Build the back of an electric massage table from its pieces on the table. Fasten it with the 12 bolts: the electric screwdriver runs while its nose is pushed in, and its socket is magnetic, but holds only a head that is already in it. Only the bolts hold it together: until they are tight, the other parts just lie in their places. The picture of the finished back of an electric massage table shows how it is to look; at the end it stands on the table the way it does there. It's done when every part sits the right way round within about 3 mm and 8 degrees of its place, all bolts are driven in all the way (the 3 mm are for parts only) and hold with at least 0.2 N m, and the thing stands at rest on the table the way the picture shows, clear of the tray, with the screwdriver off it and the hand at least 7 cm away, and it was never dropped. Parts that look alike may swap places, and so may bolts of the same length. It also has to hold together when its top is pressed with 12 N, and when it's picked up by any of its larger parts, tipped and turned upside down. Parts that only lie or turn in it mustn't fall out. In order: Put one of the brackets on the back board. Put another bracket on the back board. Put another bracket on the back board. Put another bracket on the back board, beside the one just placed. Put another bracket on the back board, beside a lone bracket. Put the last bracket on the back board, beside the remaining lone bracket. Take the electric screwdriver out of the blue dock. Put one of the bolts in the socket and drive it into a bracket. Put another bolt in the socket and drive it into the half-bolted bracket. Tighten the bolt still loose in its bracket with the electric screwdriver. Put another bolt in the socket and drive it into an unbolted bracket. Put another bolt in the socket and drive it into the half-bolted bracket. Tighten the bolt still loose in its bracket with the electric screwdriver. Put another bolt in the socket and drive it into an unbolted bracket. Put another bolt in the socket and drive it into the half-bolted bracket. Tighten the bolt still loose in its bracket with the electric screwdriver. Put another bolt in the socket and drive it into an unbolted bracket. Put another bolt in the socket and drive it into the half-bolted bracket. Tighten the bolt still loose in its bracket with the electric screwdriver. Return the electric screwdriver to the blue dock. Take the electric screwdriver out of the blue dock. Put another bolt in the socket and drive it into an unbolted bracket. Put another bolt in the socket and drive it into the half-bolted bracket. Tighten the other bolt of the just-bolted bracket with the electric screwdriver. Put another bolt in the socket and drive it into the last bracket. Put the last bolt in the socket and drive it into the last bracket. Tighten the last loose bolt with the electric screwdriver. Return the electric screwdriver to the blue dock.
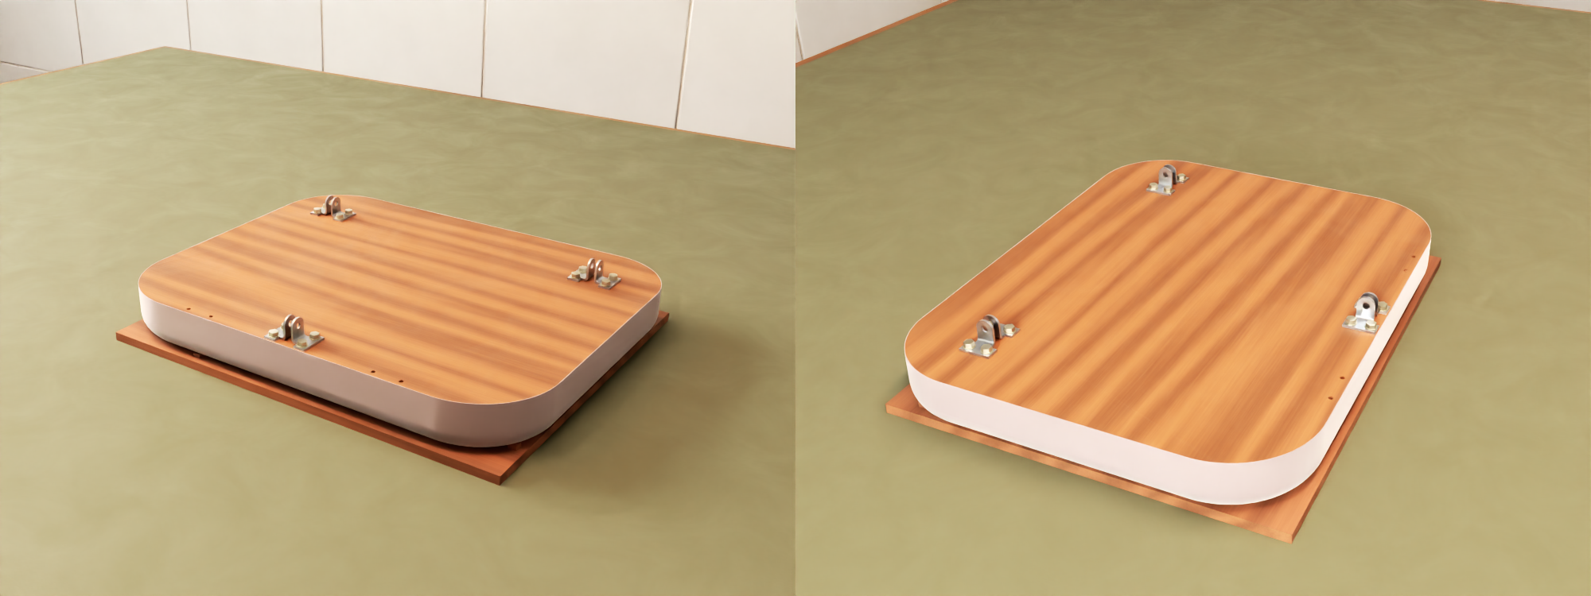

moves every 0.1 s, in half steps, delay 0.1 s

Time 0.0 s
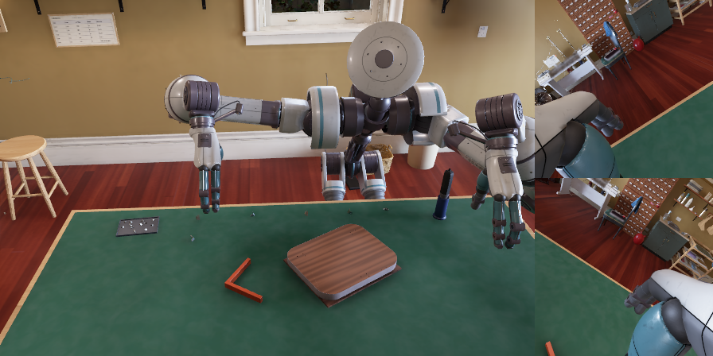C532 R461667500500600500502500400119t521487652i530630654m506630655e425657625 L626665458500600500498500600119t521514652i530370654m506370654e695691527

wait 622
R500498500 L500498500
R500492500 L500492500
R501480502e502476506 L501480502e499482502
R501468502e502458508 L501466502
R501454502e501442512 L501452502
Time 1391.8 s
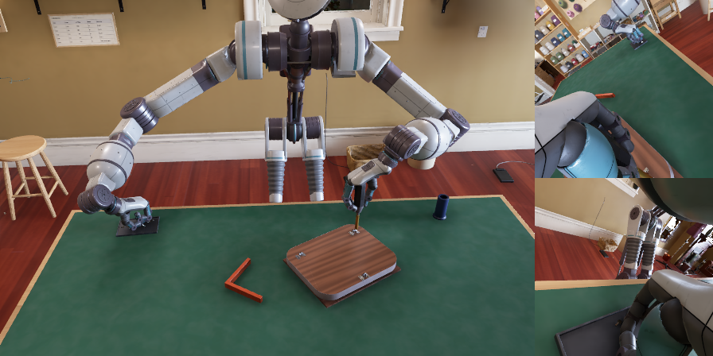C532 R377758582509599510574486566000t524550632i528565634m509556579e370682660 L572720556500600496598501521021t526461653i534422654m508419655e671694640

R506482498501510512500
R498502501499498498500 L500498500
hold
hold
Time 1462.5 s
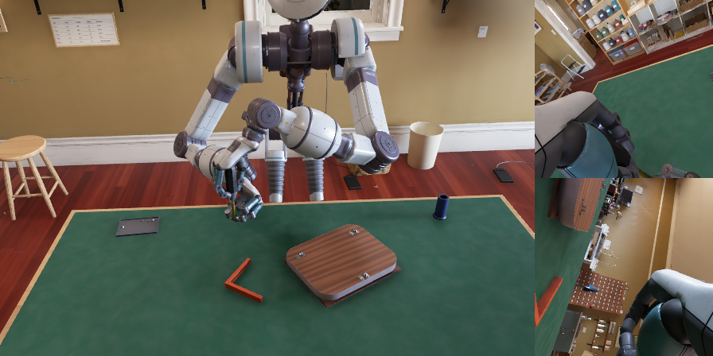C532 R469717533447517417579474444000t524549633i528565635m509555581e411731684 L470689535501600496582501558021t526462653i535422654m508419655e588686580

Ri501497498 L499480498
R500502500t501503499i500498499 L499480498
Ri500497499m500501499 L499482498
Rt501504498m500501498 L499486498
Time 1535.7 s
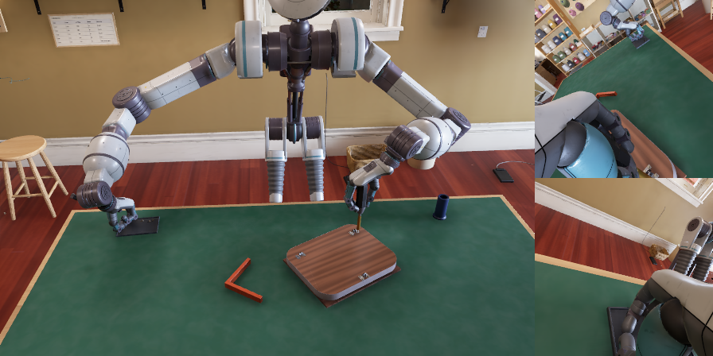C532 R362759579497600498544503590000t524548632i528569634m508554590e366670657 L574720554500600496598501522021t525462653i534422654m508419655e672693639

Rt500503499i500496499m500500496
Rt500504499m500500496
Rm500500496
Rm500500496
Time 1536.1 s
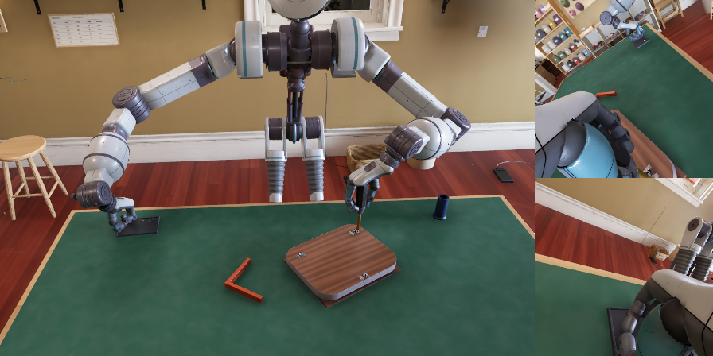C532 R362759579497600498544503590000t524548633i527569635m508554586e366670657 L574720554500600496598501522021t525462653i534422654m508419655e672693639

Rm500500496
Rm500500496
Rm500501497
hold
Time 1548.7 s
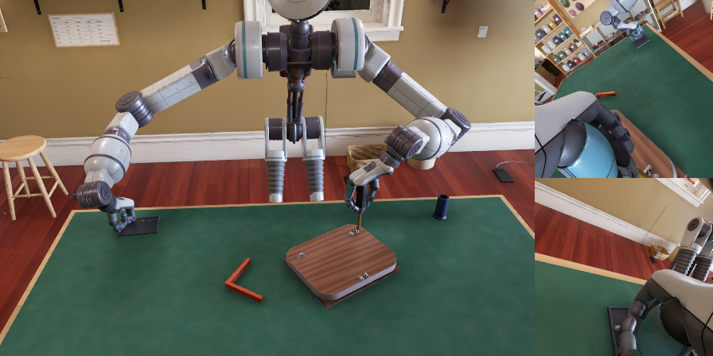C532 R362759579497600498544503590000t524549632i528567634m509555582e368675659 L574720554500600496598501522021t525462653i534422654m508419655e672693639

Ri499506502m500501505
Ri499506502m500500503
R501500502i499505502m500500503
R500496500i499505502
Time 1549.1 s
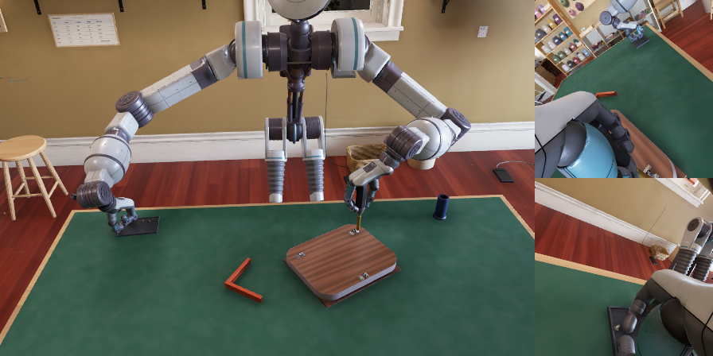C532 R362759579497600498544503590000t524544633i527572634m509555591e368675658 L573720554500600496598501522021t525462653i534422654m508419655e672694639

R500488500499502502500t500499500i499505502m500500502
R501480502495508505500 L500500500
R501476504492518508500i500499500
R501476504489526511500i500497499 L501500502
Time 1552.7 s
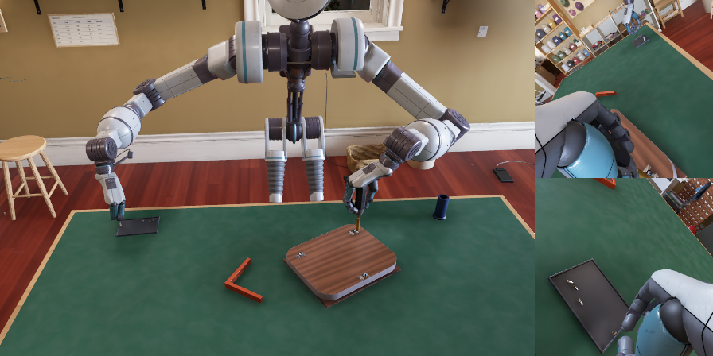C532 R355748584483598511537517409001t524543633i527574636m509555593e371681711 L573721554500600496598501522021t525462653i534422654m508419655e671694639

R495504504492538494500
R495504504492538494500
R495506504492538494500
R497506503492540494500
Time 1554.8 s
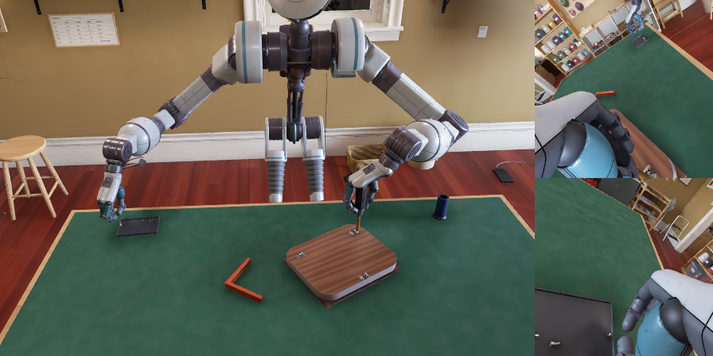C532 R354751585500600500467501406001t524543633i527574636m509555593e391707719 L573721554500600496598501522021t525462653i534422654m508419655e670696639

hold
hold
hold
hold
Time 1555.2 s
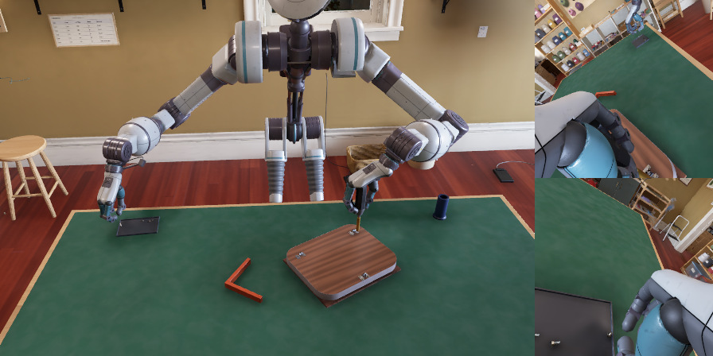C532 R354751585500600501467501406001t524543633i527574636m509555593e391707719 L573721554500600496598501522021t525462653i534422654m508419655e670696639

hold
hold
hold
hold
hold
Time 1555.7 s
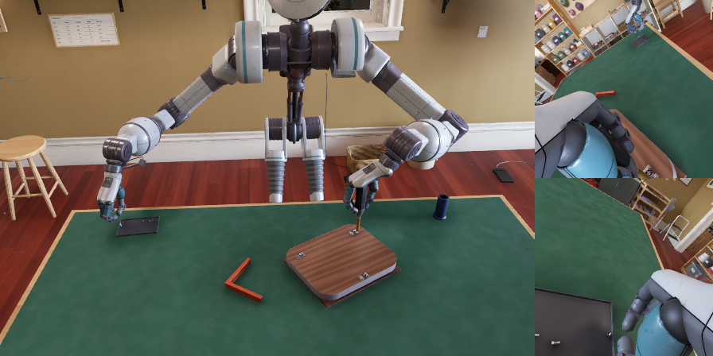C532 R354751585500600501467501406001t524543633i527574636m509555593e391707719 L573721554500600496598501522021t525462653i534422654m508419655e670696639

hold
hold
hold
hold
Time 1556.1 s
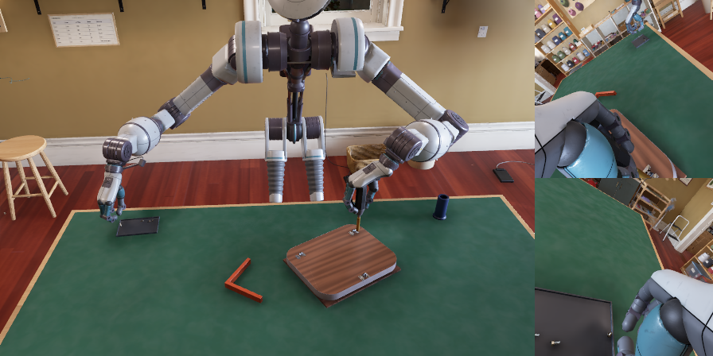C532 R354751585500600501467501406001t524543633i527574636m509555593e391707719 L573721554500600496598501522021t525462653i534422654m508419655e670696639

L500500500
hold
L500504500
L500506500
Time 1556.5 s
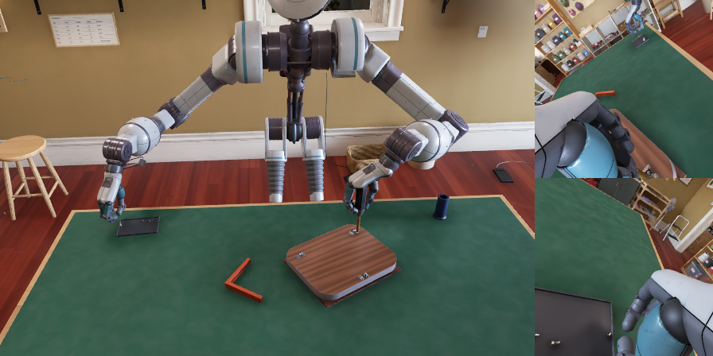C532 R354751585500600501467501406001t524543633i527574636m509555593e391707719 L573722554500600496598501522021t525462653i534422654m508419655e670696640

L501508502
L501510502
hold
L502508499
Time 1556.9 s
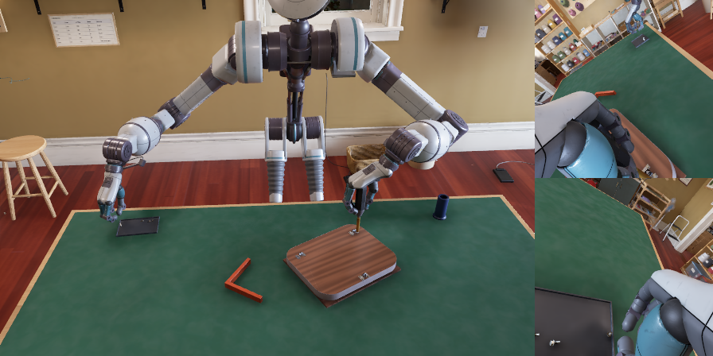C532 R354751585500600500467501406001t524543633i527574636m509555593e391707719 L573722554500600496598501522021t525462653i534422654m508419655e670696640

hold
L502508501
L501508502
L499508502
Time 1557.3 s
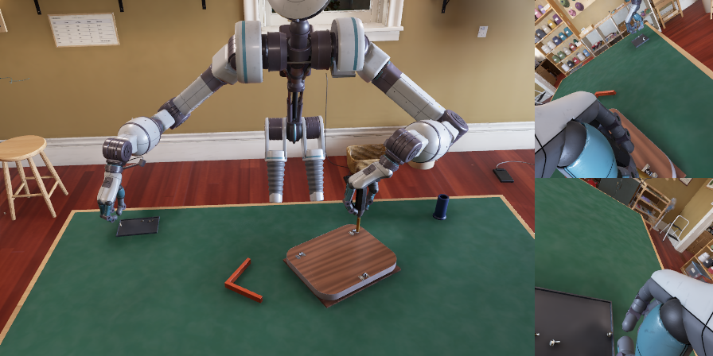C532 R354751585500600500467501406001t524543633i527574636m509555593e391707719 L573723554499600496598501522021t525462653i534422654m508419655e670696640

hold
L498508501
L499508498
hold
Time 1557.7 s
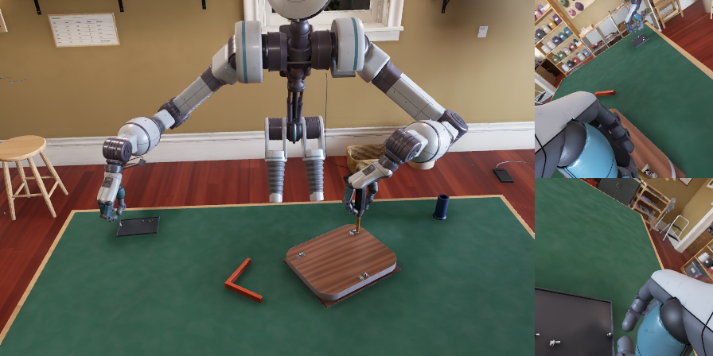C532 R354751585500600500467501406001t524543633i527574636m509555593e391707719 L573723554500600496598501522021t525462653i534422654m508419655e670696640

L501508498
hold
L502508499
hold
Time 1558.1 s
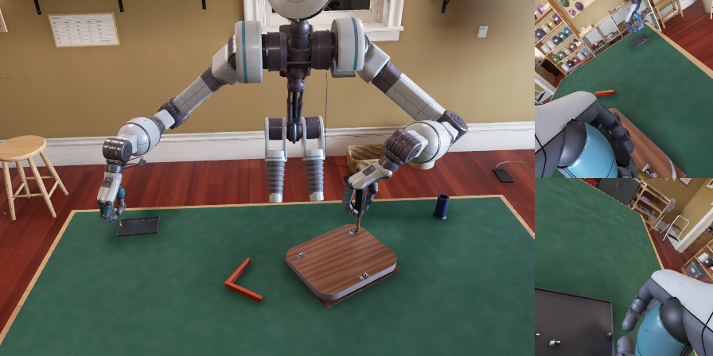C532 R354751585500600500467501406001t524543633i527574636m509555593e391707719 L573723554500600496598501522021t525462653i534422654m508419655e670696640

L502508501
hold
L501508502
L500508500
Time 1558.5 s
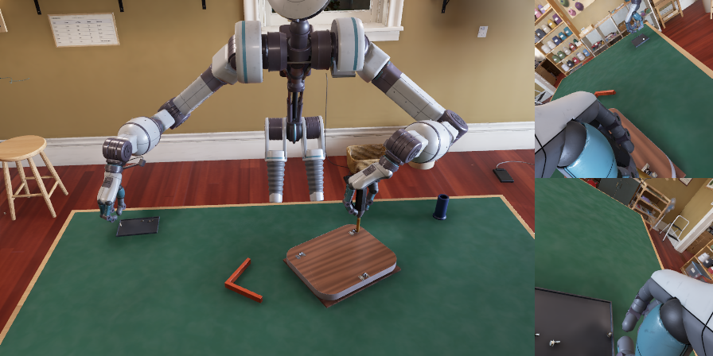C532 R354751585500600500467501406001t524543633i527574636m509555593e391707719 L573723554500600496598501522021t525462653i534422654m508419655e670696640

hold
L500508500
hold
L500510500
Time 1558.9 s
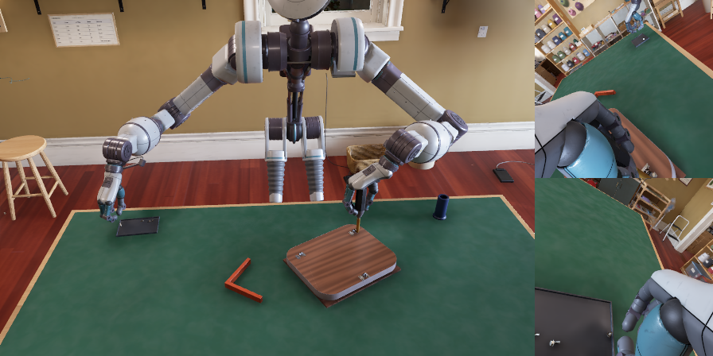C532 R354751585500600500467501406001t524543633i527574636m509555593e391707719 L573723554500600496598501522021t525462653i534423654m508419655e670696640

hold
hold
hold
Lt492476492
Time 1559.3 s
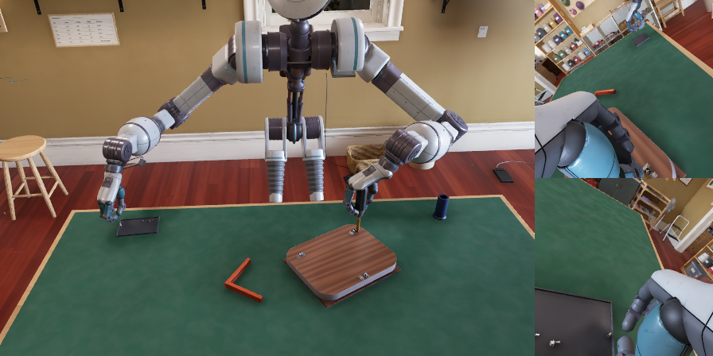C532 R354751585500600500467501406001t524543633i527574636m509555593e391707719 L573723554500600496597501522019t530461652i534423654m508420654e670696640

hold
L500510500
hold
L500508500
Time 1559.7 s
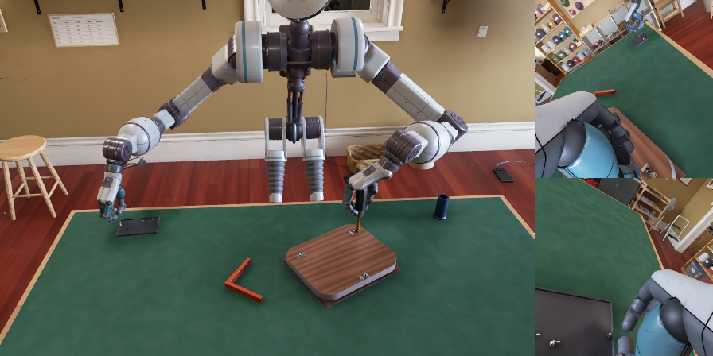C532 R354751585500600500467501406001t524543633i527574636m509555593e391707719 L573724554500600496598501522019t529461653i534423654m508420654e670696640

L500504500
L500500500
L500494500
L500486500
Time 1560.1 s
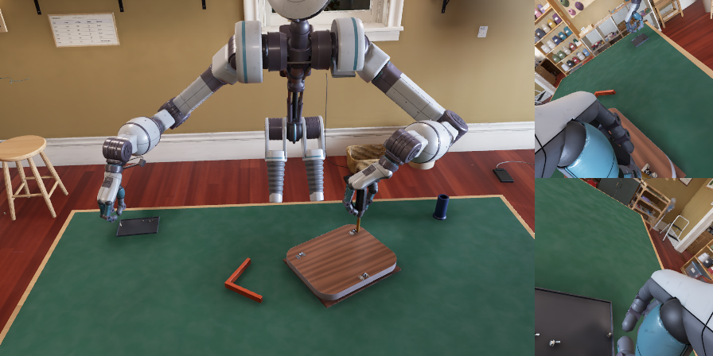C532 R354751585500600500467501406001t524543633i527574636m509555593e391707719 L573723554500600496598501522019t529461653i534423654m508420654e670696640

L500478500
L500466500
L501466502
L499474502
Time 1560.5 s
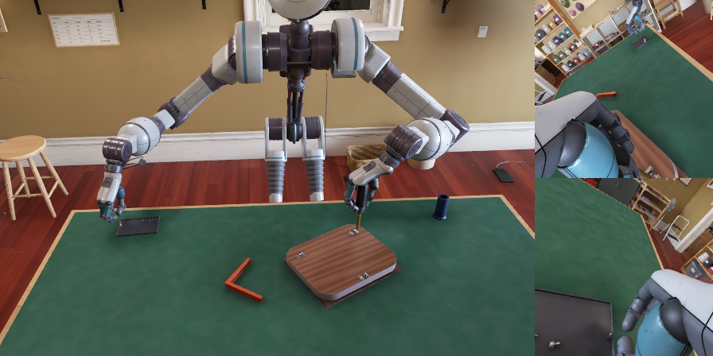C532 R354751585500600500467501406001t524543633i527574636m509555593e391707719 L573718554500600496598501522020t528461653i534423654m508419655e671694638

L500482500
L499488498
L500494500
hold
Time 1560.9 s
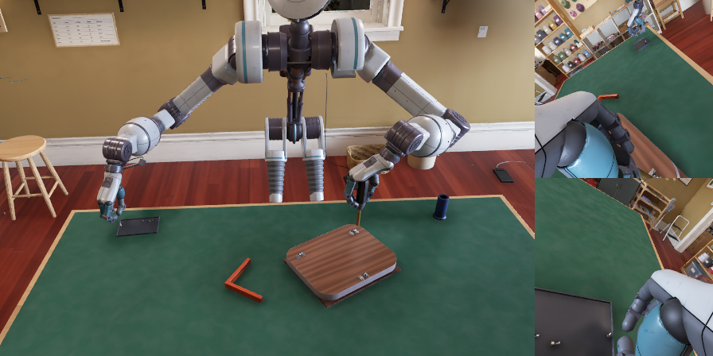C532 R354751585500600501467501406001t524543633i527574636m509555593e391707719 L573715554500600496598501522020t528461653i534423654m508419655e671694637

hold
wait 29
L499502502
L497506505
L496514509
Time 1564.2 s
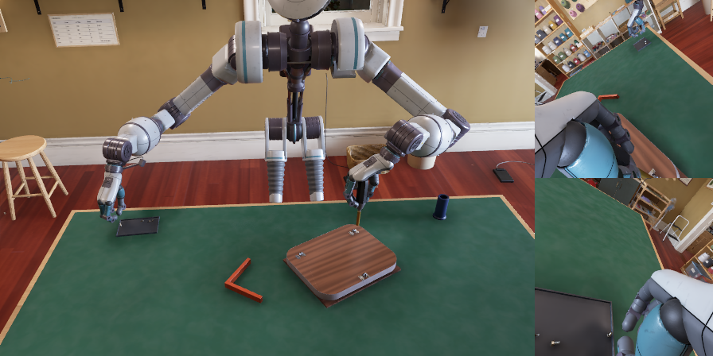C532 R354751585500600500467501406001t524543633i527574636m509555593e391707719 L573715554500600496598501522020t528461653i534423654m508419655e671694638

L496516509
L496518507
L497514505
L499510502
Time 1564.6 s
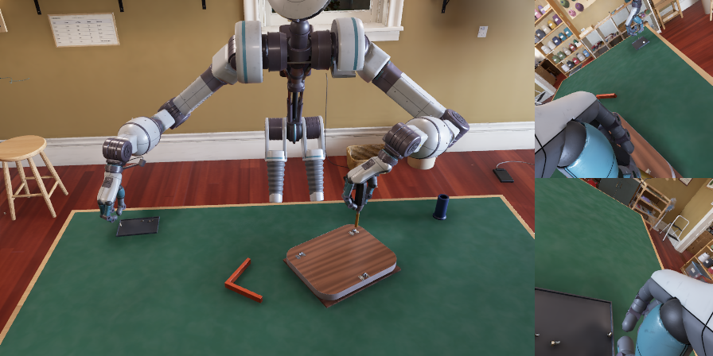C532 R354751585500600500467501406001t524543633i527574636m509555593e391707719 L572719556500600496598501522020t528461653i534423654m508419655e671695640

L500506500
L500504500
L500504500
L500502500
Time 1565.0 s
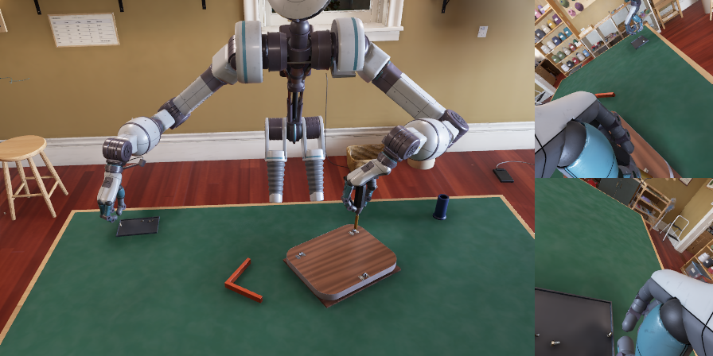C532 R354751585500600501467501406001t524543633i527574636m509555593e391707719 L572721556500600496598501522020t528461653i534423654m508419655e671696640

L500504500
L501506502
L501508502
L500508500
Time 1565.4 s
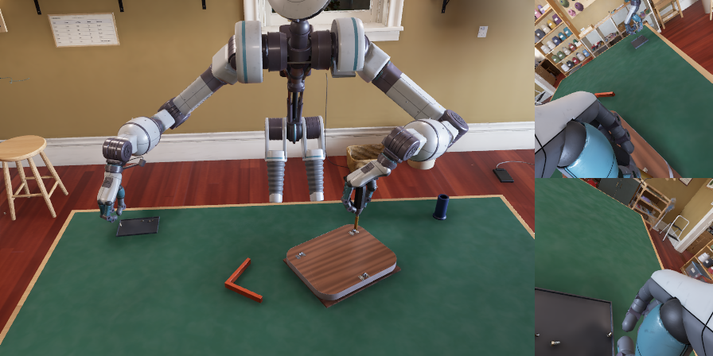C532 R354751585500600500467501406001t524543633i527574636m509555593e391707719 L572722556500600496598501522020t528461653i534423654m508419655e671696641

L500510500
hold
hold
L500506500
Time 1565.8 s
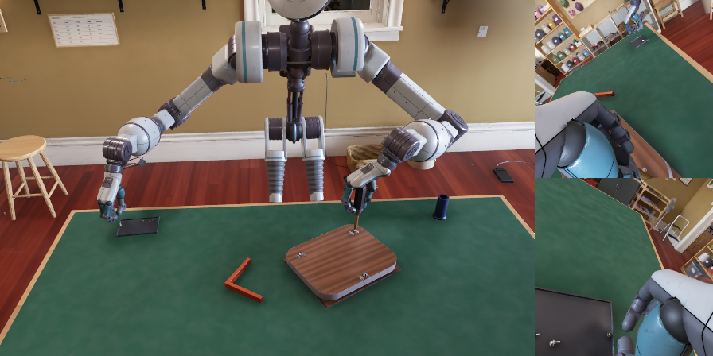C532 R354751585500600501467501406001t524543633i527574636m509555593e391707719 L572723556500600496598501522020t528461653i534424654m508419655e671696641

L500506500
hold
L500508500
hold
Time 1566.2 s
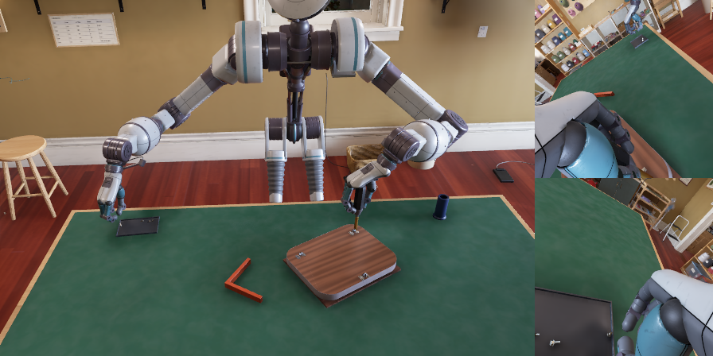C532 R354751585500600500467501406001t524543633i527574636m509555593e391707719 L572723556500600496598501522020t528461653i534424654m508419655e671696641

hold
hold
hold
L500508500
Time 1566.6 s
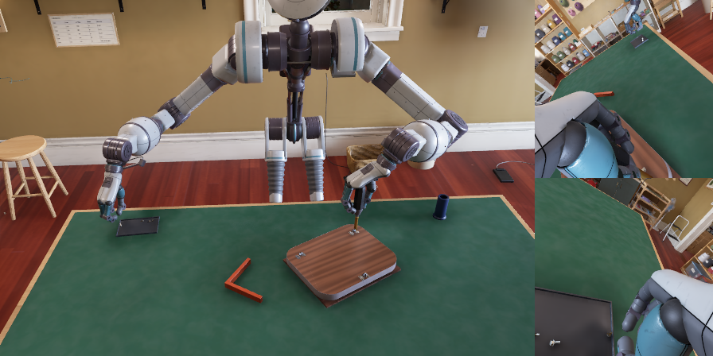C532 R354751585500600500467501406001t524543633i527574636m509555593e391707719 L572723556500600496598501522020t528461653i534424654m508419655e671696641

hold
L502508499
hold
L502508499
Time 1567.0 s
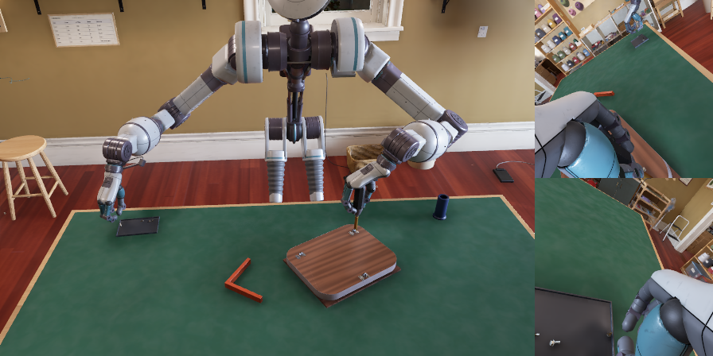C532 R354751585500600500467501406001t524543633i527574636m509555593e391707719 L572723556500600496597501522018t534460652i534422654m508422654e671696641

hold
L500508500
hold
L500510500
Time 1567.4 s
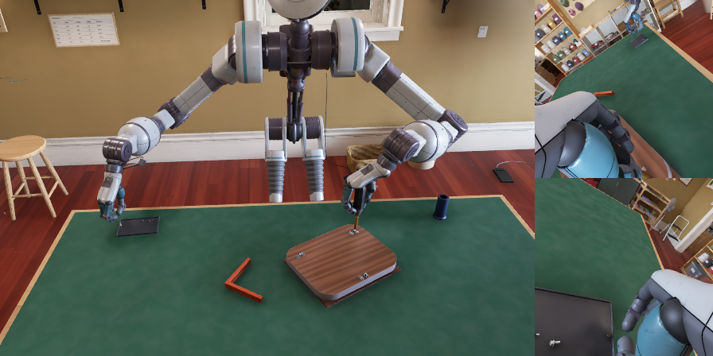C532 R354751585500600500467501406001t524543633i527574636m509555593e391707719 L572723556500600496598501522019t530460653i534422654m508420654e671696641

hold
hold
hold
hold
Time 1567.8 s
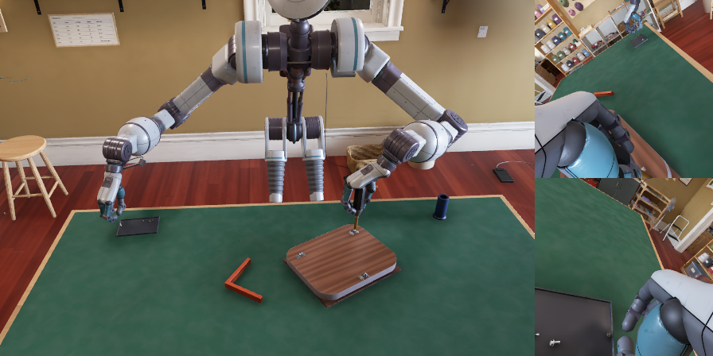C532 R354751585500600500467501406001t524543633i527574636m509555593e391707719 L572724556500600496598501522019t530460653i534423654m508419654e671697641

hold
L500506500
L502502499
L501494498
